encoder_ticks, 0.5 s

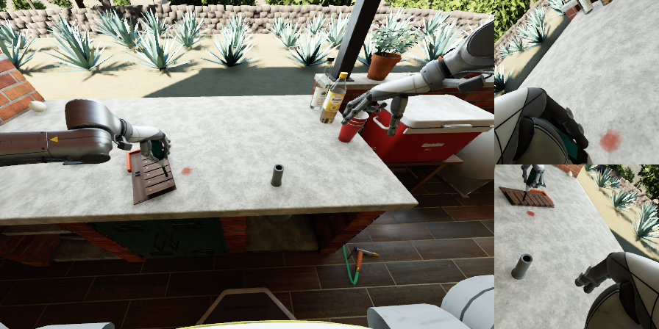R joints 121 101 -112 118 123 -51 -20, 539 -378 281, 0 0 -100, 64 77 0, 104, tips 9 -10 133, 26 112 135, 7 112 136, -11 43 71. L joints 76 87 -86 130 60 -42 42, 584 292 142, 4 6 -100, -85 53 0, 21, tips 16 -31 133, 25 -64 134, 6 -74 135, -11 -65 130. Torso joints 612. Base. Camera 134 -3 552, 69 -3 -72, -4 -100 0
3428,3197,772,3394,3446,1467,1823,104,9,-10,133,26,112,135,7,112,136,-11,43,71,2917,3041,1065,3531,2734,1565,2528,21,16,-31,133,25,-64,134,6,-74,135,-11,-65,130,612,0,0,2048

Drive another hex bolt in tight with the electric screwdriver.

3429,3198,773,3395,3446,1466,1825,103,9,-10,134,26,112,135,7,112,136,-11,43,70,2991,2893,1028,3532,2690,1306,2579,6,8,-57,124,25,-62,133,6,-56,128,-10,-61,129,612,0,0,2048
